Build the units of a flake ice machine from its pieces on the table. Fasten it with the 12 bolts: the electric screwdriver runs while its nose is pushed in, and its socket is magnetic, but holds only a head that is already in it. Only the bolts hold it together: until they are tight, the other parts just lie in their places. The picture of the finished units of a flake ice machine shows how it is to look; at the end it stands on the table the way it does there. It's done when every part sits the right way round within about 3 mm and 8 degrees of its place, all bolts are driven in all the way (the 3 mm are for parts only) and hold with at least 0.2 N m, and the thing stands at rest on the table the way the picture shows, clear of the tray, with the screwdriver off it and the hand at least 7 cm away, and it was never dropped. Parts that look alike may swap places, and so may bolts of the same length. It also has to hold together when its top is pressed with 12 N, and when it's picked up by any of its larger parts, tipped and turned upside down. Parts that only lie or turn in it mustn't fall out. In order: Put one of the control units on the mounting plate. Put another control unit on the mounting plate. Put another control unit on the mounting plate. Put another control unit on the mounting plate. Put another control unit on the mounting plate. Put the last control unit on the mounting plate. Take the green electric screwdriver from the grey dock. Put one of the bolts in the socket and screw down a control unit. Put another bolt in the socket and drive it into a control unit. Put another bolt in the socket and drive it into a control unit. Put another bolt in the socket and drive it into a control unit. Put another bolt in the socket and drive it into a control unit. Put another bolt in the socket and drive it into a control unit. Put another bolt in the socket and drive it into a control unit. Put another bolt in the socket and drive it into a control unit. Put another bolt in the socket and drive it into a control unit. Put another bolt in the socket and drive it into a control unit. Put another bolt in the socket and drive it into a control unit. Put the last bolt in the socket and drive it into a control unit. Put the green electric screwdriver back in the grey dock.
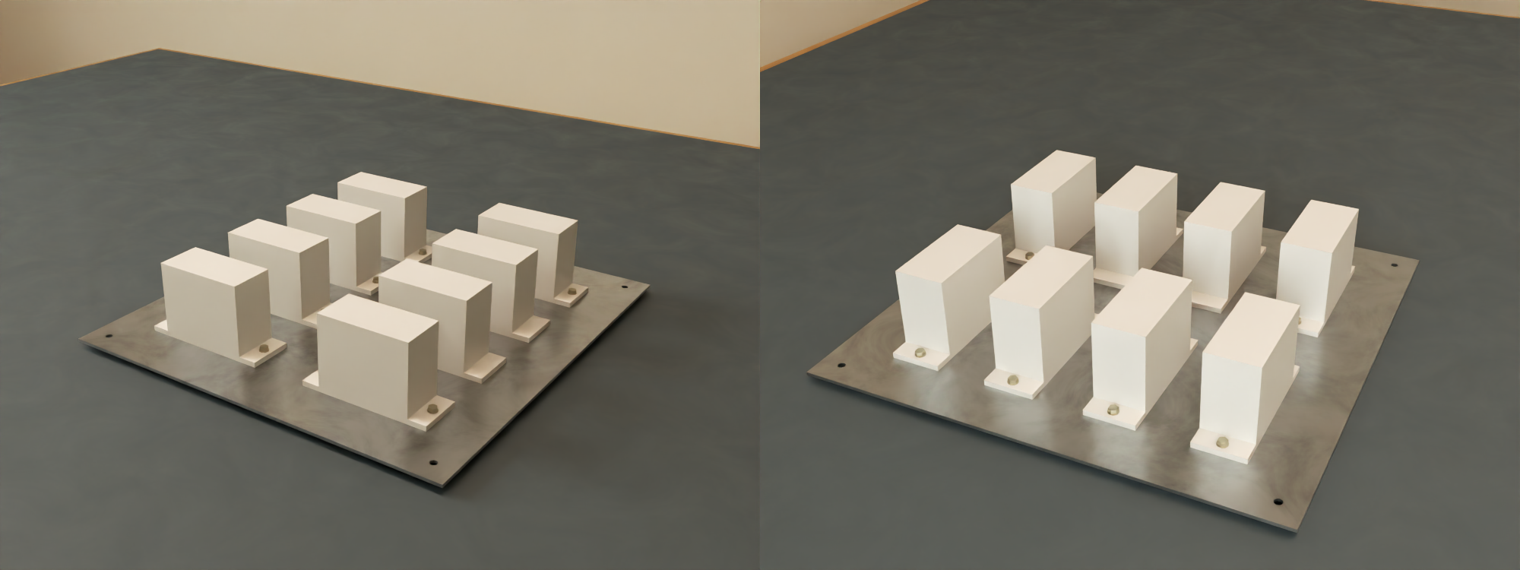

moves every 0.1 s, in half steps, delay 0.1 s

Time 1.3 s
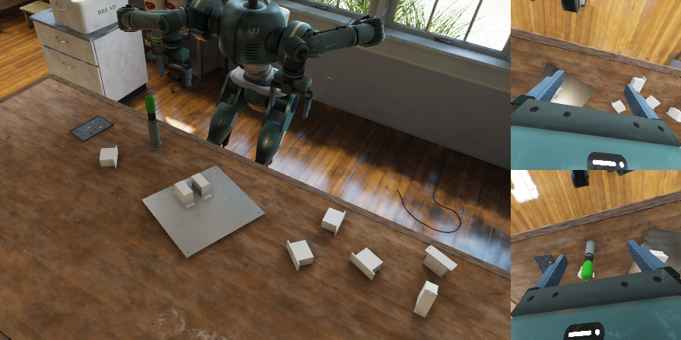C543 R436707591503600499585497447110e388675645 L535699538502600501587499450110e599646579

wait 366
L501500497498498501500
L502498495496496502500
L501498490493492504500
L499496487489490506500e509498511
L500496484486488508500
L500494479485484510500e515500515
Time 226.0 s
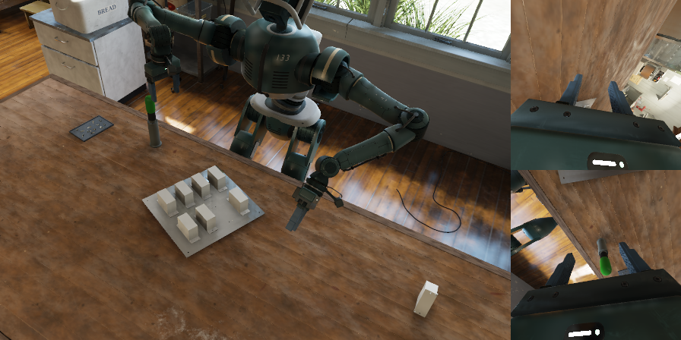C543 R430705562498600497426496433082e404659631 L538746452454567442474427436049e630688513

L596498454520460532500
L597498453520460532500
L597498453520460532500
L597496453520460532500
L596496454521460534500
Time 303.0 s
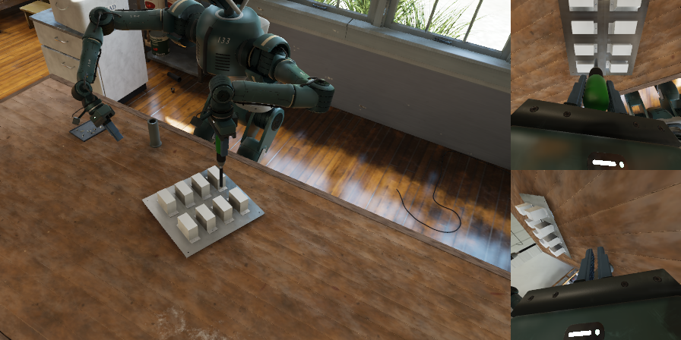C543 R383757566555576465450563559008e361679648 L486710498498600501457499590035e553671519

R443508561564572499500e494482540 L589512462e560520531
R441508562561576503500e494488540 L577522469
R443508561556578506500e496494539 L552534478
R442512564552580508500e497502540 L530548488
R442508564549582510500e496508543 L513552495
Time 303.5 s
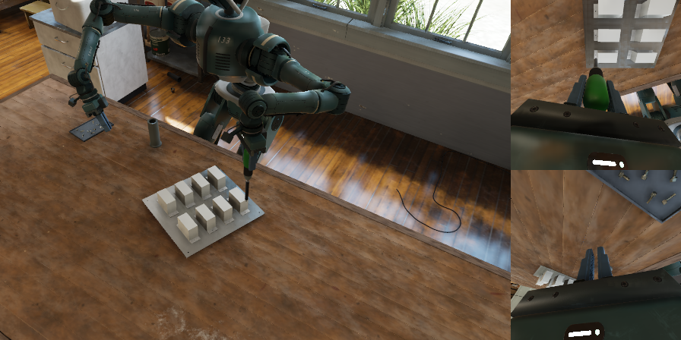C543 R369758582535592480506519598008e360674658 L505716490498600501457498590035e567676526

R442506564543586513500e497506540 L504544498
R440508565538588515500e500500537 L500532500
R441508562533588518500e502504533 L500520500
R440506561528586521500 Le501508502
R449514556523578521500e501508522
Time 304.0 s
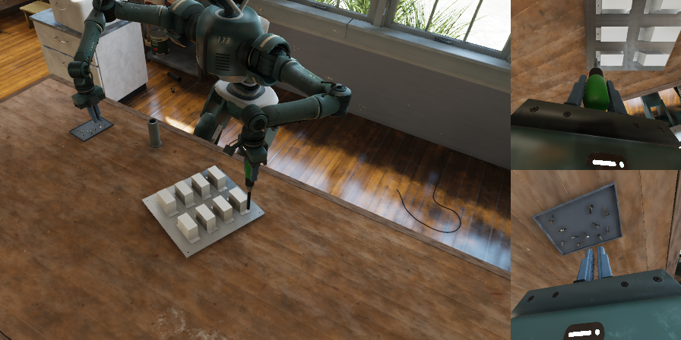C543 R354760598513599495574494567008e359675669 L506726489498600501457499590035e569679527

R464524538516556516500
R480538525509532509500
R491534509502514504500 L500500500
R499526503
R500512500500500500500
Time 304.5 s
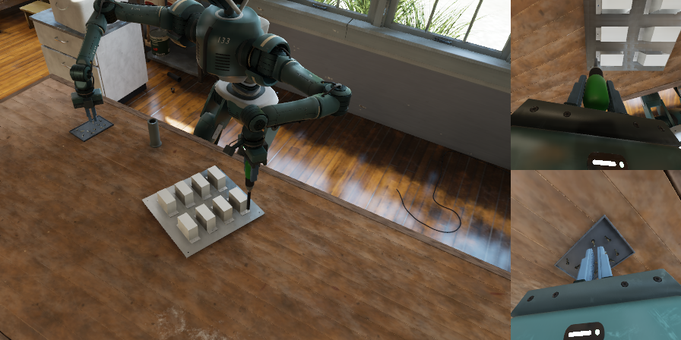C543 R347767605503600502594497535008e359678671 L506725489498600501457499590035e569678527

hold
hold
hold
hold
hold
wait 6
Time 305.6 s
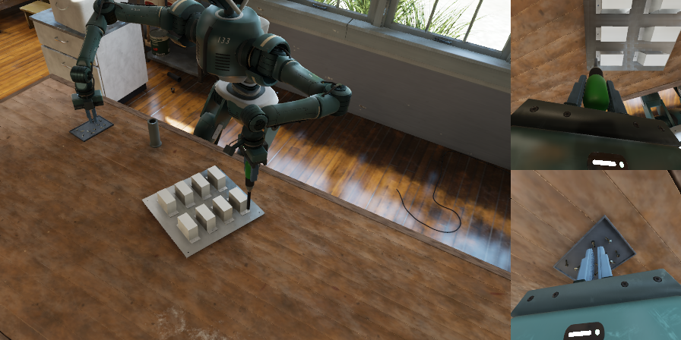C543 R347768605503600502593497535008e359679671 L506725489498600501457499590035e569678527

hold
hold
hold
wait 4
R498502501500502500500 L498498501
R496504502500504500500
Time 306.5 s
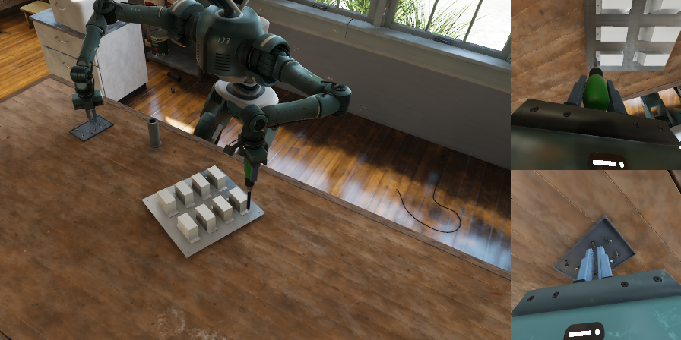C543 R347768605503600502593497535008e359679671 L506725489498600501457499590035e569678527

R496508505500504500500 L494500501
R497510504500504500500 L491502500
R497510504 L489502501
R498508501 L491502500
R500508500 L496502500
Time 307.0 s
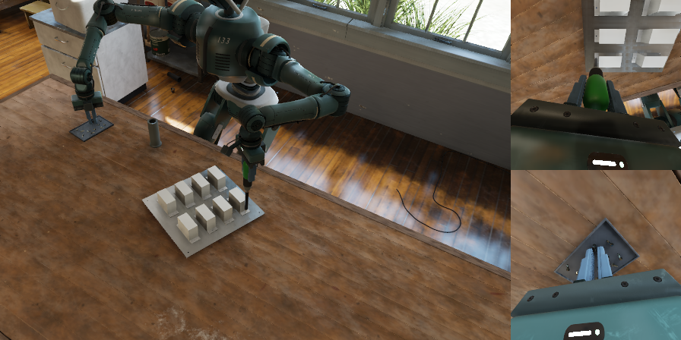C543 R346770606503600502595497532008e359679671 L504726490498600501457499590035e568678527

R500508500 L498504501
L500504500
R500502500 L500506500
L500506500
L500506500
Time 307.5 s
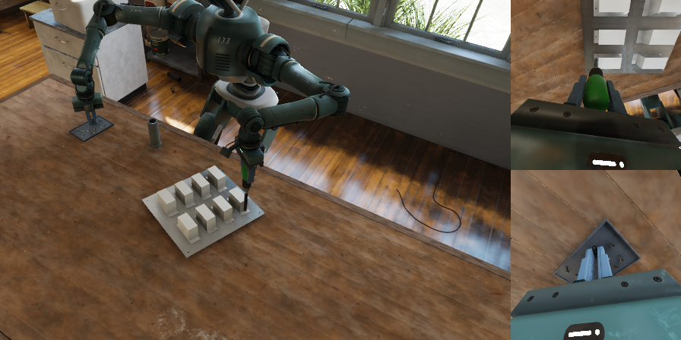C543 R346771606503600502595497532008e359680670 L504728490498600501457499590035e568678526

hold
L500500500
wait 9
R500502500500500500492
L500500500
L500502500
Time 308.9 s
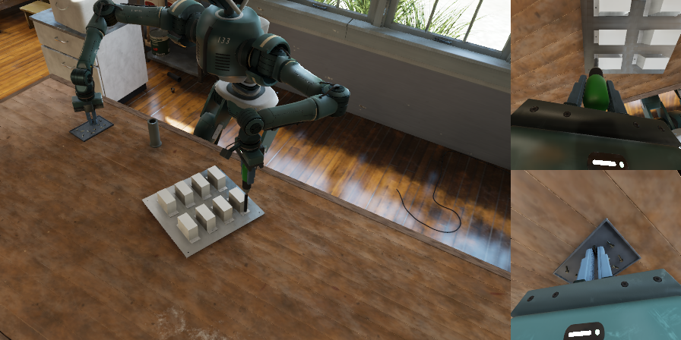C543 R346771606503600502595497532008e359680670 L504729490498600501457499590035e568679526

L500504500
L500506500
L498510501
L500512500
L500510500
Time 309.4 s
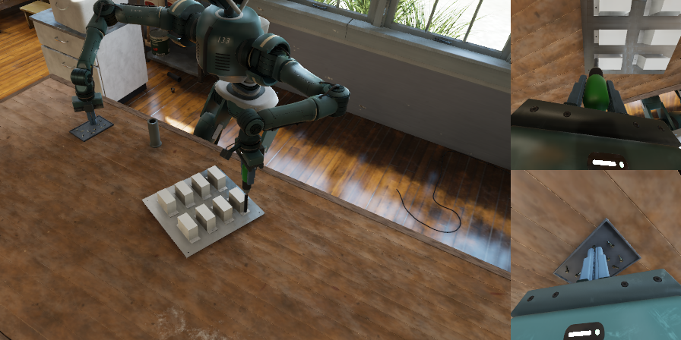C543 R346771606502600502595497533002e359680670 L504729490498600501457499590035e568679526

L500510500
hold
R500498500
R500490500
R501480497500498500500
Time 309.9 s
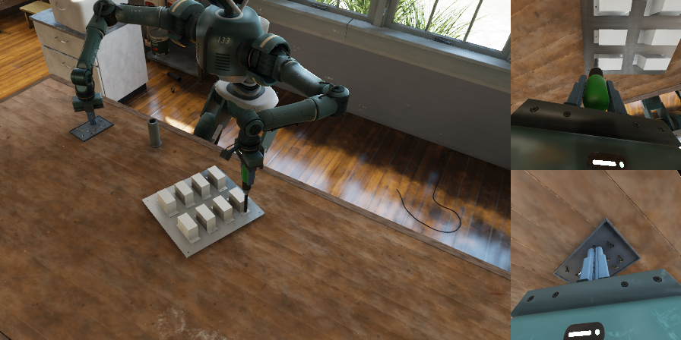C543 R346771606503600502595497533002e359680670 L504730490499600501457499590035e568679526

R505468493499492498500 L501508502
R517464481494476494500
R534472463488452486500 L501510502
R551484447482432480500
R559490438475420480500 L500510500
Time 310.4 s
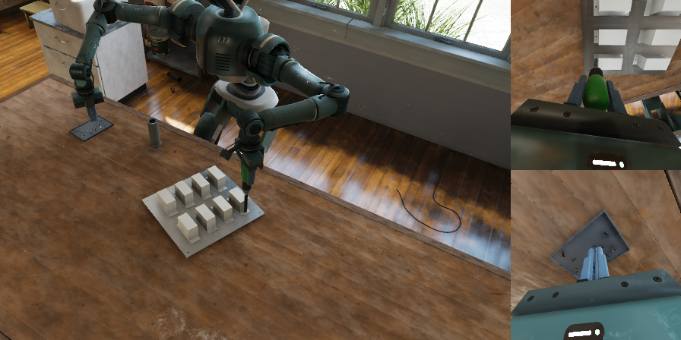C543 R350764602507600499587494549002e359678671 L504730490498600500457499590035e568679526

R562490434469414481500
R564492433464414484500
R564492433460416486500
R564490433455418488500
R562490434451418490500 L500510500
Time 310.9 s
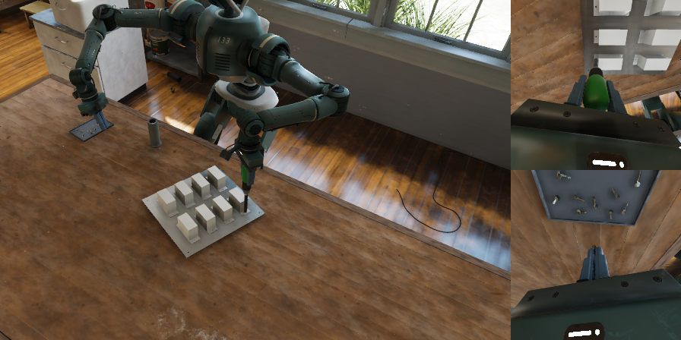C543 R365762586529594485529506596002e359684665 L504730490499600500457499590035e568679526

R563490436449422494500
R563490436443424497500
R563488436437428498500
R562488434436430499500
R562488434433434503500
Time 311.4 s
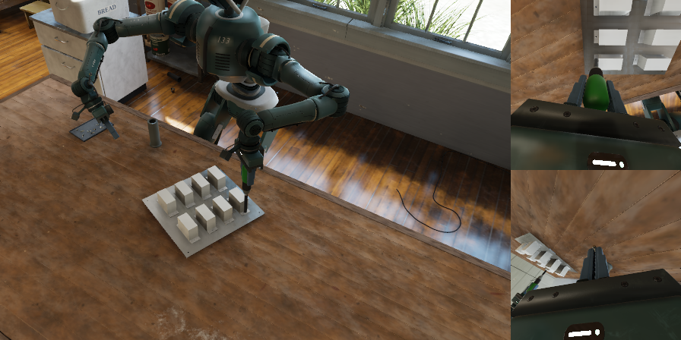C543 R381760569550581470464551578002e360695657 L504730490499600500457499590035e568679526

R564488433429438505500
R562488434424442508500
R560488435422446509500
R558486436421452510500e529550461
R560486435417456511500
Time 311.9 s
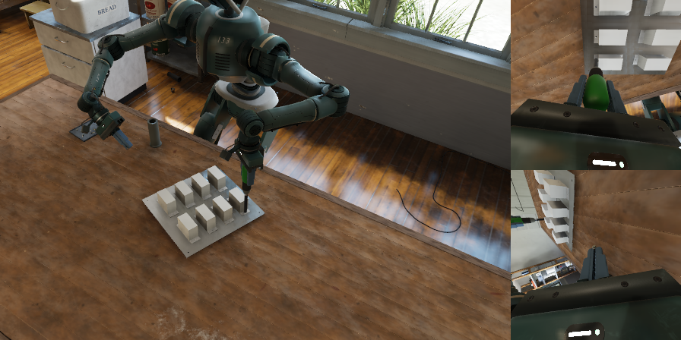C543 R397757552568560457435576505002e365708647 L504730490499600500457499590035e568679526

R561486437415460512500 L502510499
R561488437414464513500
R556486437412470514500
R552488441417476516500
R545488450430482514500
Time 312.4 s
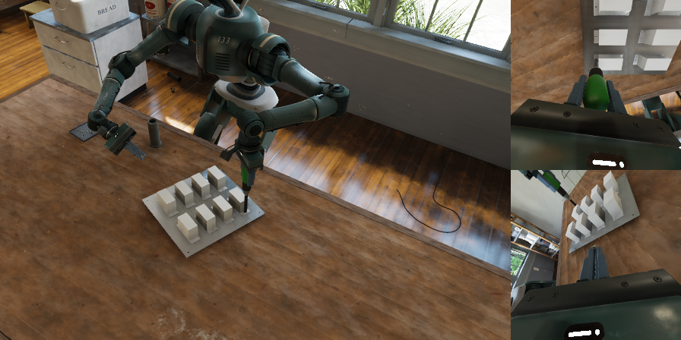C543 R412753534580531448439542433002e377723635 L504731490498600501457499590035e568679526

R535490460444488510500
R524494473460494506500 L500510500
R513498486477498504500
R506500494
hold
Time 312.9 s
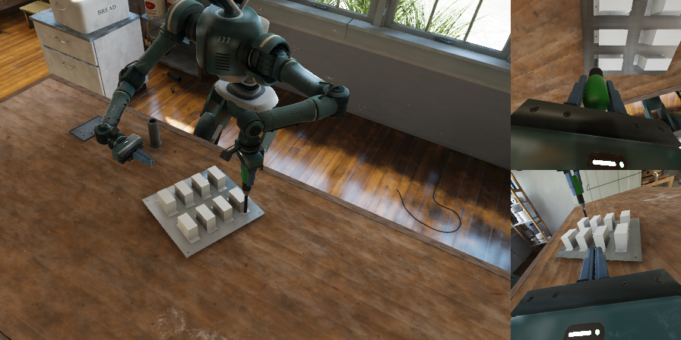C543 R420751525583513446445503416002e387729626 L504731490498600501457499590035e568679526

hold
hold
hold
hold
hold
